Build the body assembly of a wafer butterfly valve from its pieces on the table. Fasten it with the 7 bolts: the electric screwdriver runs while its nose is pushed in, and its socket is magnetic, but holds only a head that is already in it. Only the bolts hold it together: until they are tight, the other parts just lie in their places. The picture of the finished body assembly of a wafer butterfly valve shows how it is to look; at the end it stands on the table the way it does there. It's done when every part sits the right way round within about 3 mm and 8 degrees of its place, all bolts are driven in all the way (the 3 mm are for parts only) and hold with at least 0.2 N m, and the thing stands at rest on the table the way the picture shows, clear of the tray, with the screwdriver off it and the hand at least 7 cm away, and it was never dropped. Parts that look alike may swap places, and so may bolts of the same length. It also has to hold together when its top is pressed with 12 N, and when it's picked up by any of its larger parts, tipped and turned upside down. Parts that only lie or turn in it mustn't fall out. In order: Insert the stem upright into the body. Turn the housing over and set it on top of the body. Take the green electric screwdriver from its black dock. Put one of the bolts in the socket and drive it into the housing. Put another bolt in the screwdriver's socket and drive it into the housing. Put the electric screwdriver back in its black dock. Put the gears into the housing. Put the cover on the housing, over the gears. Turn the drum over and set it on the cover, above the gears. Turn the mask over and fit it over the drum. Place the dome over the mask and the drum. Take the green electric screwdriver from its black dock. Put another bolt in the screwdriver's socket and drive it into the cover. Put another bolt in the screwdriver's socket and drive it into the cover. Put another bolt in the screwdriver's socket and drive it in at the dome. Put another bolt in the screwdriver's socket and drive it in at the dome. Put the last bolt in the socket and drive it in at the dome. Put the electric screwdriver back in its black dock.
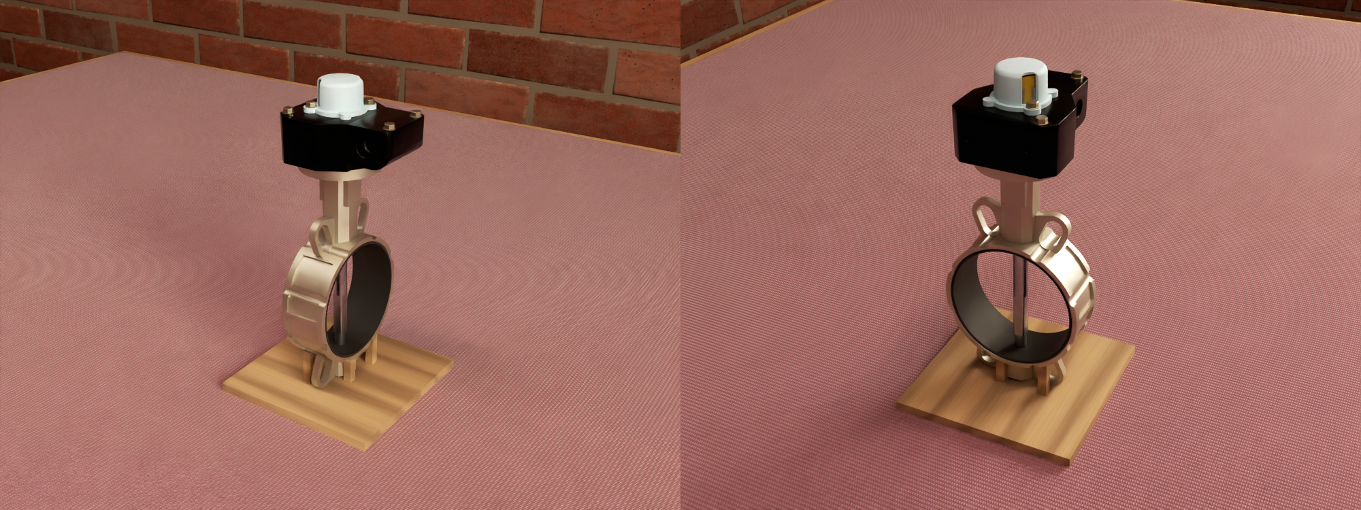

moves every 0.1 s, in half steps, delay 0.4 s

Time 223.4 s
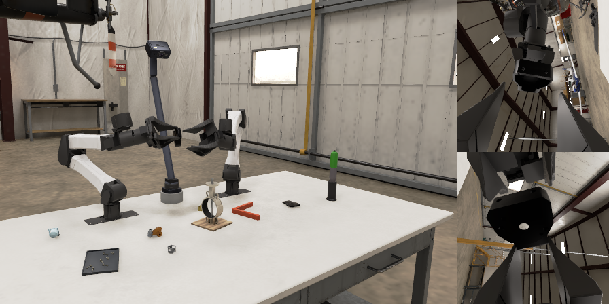C510 R454540600597475503477415548040 L458549612434474429528579445075

L467490477503510500500
L474494485
hold
hold
hold
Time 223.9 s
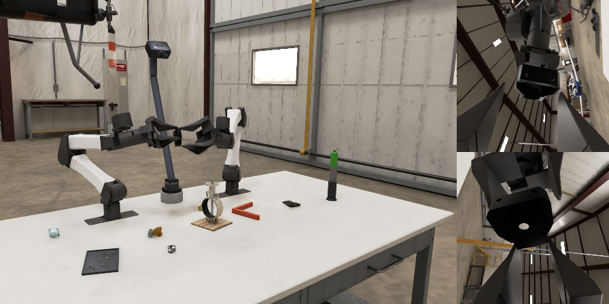C510 R454540600597475503477415548040 L454547608431474432525579444075

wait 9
L491488498
hold
hold
hold
hold
hold
hold
hold
hold
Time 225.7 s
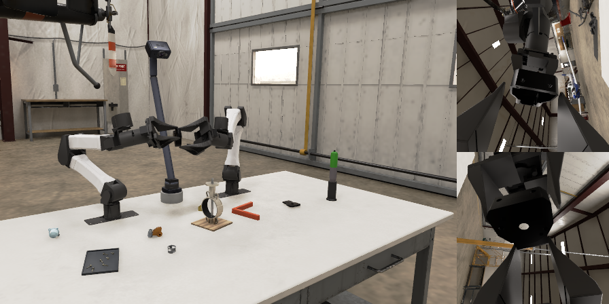C510 R454540600597475503477415548040 L452547607430475433525580445075

hold
L491488498497502500476
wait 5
L491488498497504500490
hold
hold
hold
hold
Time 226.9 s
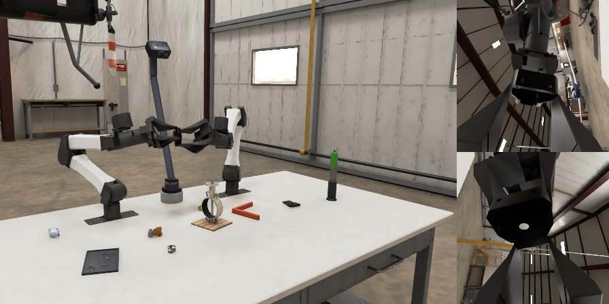C510 R454540600597475503476415547040 L452547607430475433525579445058

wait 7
R498494503501498496500 L496486502497502500500
R500496500500500497517 L501482506496500502500
R501496498 L502480507493500502500
R501496498500502500500 L502478507
L502478507
hold
hold
hold
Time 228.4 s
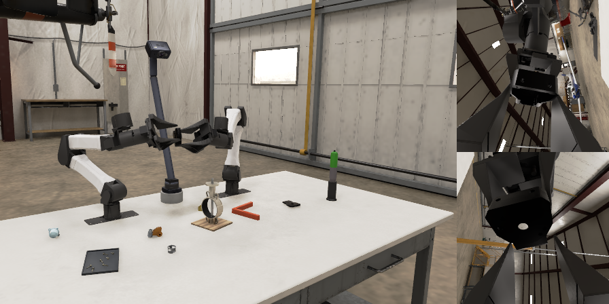C510 R454540600597475503476415547057 L452547607430475433525580445058

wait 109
R500502497
R497510498503500502500 L502480507
R491518498505498506500 L502482507
R480522497 L503484510
R469524494504498511500 L503488512494502501500
R461522492501498516500 L505496514496502499500
R461522492497496523500 L509504517498502496500
R469526488502492537500 L518508519499498492500
R478520486508488545500 L529508518498494486500
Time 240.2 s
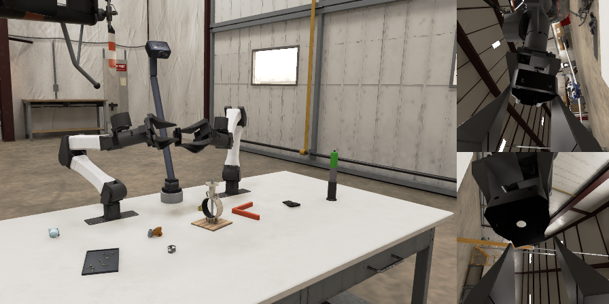C510 R453540599597474502476416548057 L453547607431475432525579445058

R489516484515482549500 L543494516494490475500
R503526477522480553518 L551486512490486467500
R517542468530478556500 L558494510493482457500
R528556464534478554500 L558500500497482452500
R539570459532480553500 L556512483502480446500
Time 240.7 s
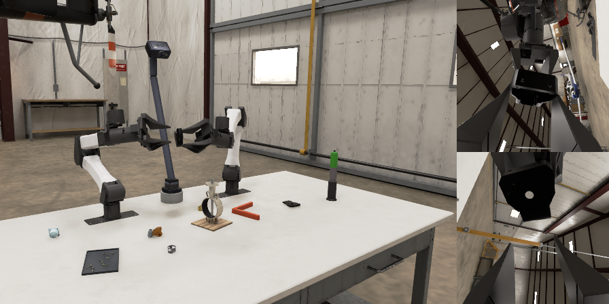C510 R447541593599486498489414550057 L454548608431477432528579445058

R546582457531482552500 L553530465509478443500
R549592460529480551500 L548548454514480440500
R551596461528478549500 L546556447516482437500
R548600461526476548500 L546560447516486434500
R543600465523476546500 L548560451516490434500
